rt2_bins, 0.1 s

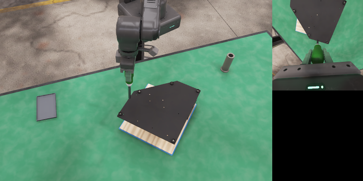R 474 -403 324, -1 -1 -100, 78 -62 0, 36. Camera 996 -699 1057, -49 31 -81, 53 85 0

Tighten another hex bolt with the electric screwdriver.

0 124 138 128 129 127 131 194
